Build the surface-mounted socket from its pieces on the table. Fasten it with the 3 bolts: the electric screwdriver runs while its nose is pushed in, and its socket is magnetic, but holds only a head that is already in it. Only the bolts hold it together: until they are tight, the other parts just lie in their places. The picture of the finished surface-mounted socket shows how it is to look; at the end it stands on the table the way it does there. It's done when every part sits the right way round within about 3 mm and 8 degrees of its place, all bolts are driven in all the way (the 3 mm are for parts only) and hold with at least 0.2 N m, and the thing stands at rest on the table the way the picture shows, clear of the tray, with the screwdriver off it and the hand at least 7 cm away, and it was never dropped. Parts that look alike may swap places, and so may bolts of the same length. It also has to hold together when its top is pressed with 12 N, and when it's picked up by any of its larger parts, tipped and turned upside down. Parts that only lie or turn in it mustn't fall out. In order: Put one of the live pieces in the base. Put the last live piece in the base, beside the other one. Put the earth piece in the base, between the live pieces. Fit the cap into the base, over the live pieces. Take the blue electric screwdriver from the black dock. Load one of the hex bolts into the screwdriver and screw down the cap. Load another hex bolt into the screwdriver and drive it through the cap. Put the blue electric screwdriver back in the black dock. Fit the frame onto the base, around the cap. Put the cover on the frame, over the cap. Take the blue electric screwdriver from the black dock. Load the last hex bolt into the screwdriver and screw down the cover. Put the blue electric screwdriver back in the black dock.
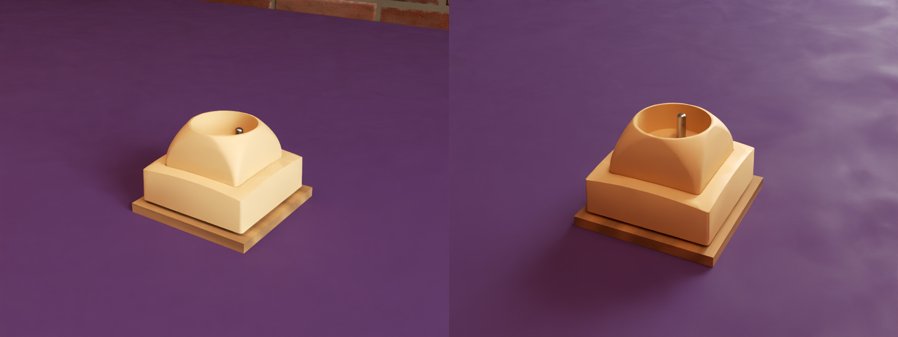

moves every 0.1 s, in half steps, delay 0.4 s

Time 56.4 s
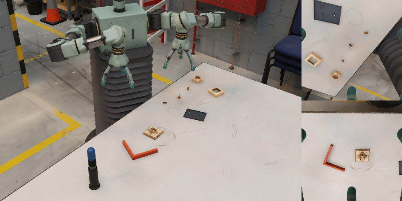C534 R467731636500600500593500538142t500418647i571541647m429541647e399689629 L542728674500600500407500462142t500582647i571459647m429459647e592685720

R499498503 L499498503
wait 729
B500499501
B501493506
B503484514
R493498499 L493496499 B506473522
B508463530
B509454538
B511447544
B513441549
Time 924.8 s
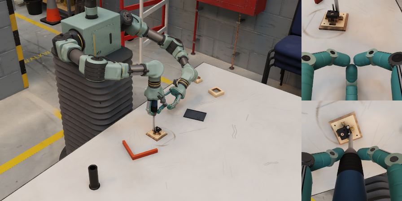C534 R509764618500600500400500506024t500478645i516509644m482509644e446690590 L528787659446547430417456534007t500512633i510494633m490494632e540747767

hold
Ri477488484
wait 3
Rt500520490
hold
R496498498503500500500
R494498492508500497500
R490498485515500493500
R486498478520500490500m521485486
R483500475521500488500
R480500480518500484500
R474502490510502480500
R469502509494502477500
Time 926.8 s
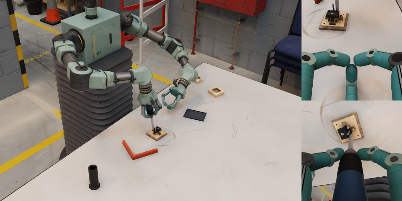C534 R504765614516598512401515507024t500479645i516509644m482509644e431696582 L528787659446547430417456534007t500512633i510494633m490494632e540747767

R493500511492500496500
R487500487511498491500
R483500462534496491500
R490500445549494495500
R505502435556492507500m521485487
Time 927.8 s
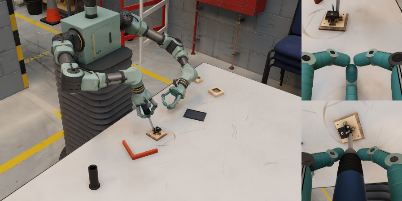C534 R501765613525596515403524508024t500478645i516509644m481509645e423697579 L528787659446547430417456534007t500512633i510494633m490494632e539747767

R498490501m522485486 L497496502
R497488502
hold
hold
hold
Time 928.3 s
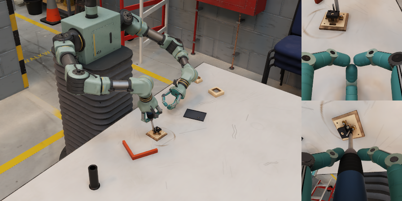C534 R505766608513594532401512508024t500479645i516509644m482509645e428699580 L528787659446547430417455534007t500512633i510494633m490494632e539747767

hold
Ri478487485
Rm523486486
hold
hold
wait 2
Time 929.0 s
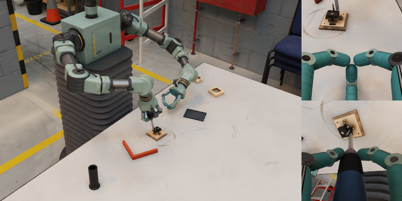C534 R505765609513594531401511508024t500479645i516509644m482509645e428699580 L528787659446547430417455534007t500512633i510494633m490494632e539747767

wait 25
Rt499519490
Rt499519490
Rt499520490
Rt499520490m523486486
Rt499519490
Rt499519490i478486485
Rt499519490
Rt499519490
Rt499520490
Rt499520490
Rt499519490
Rt499519490
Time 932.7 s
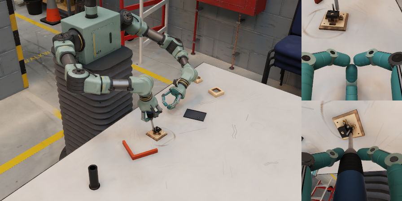C534 R505765609513594531401511508024t500479645i516509644m482510645e428699580 L528787659446547430417455534007t500512633i510494633m490494632e539747767

Rt499519490
Rt499519490
Rt499519490
Rt499519490
Rt499519490
Rt499519490
Rt499519490
R498490501t499519490
R500482500t499519490
R502474503497498500500t499519490
R505468509491498502500t499519490
R506464518485500507500t499519490
R507458525479500509500t499519490
R509456531476500511500t499519490
R510456533473500511500t499519490
R511462530475500510500t499519490
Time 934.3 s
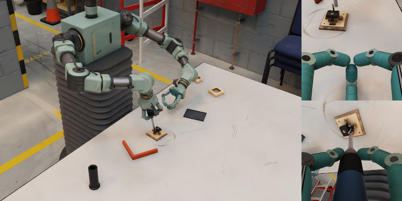C534 R506762609513595530401511507024t500479645i516509644m482510645e429697580 L528787659446547430417455534007t500512633i510494633m490494632e539747767

R509468524479500509500t499519490
R504478515487500505500t499519490i478487485
R501486507492500503500t499519490
Rt499519490
Rt499519490
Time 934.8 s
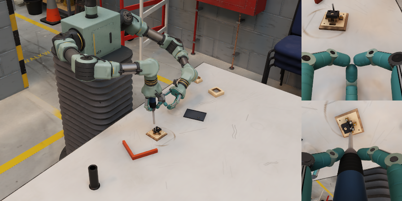C534 R508754614506599513400505506024t500479645i516509644m482510645e438686586 L528787659446547430417455534007t500512633i510494633m490494632e539747767

Rt499519490
Rt499519490
Rt499519490
Rt499519490
Rt499519490
